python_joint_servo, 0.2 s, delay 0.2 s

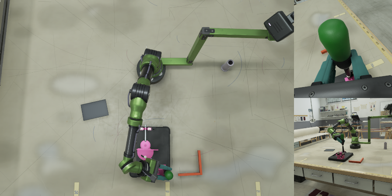R joints 14 43 3 69 32 90 47, 565 68 219, 22 82 -53, 97 -26 0, 36. Camera 417 -34 1364, -18 1 -98, 0 100 1
arm.servo_j([0.240, 0.747, 0.052, 1.205, 0.564, 1.562, 0.822])
arm.gripper.move(0.036)

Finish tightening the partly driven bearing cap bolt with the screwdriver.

arm.servo_j([0.244, 0.751, 0.054, 1.225, 0.575, 1.549, 0.805])
arm.gripper.move(0.020)
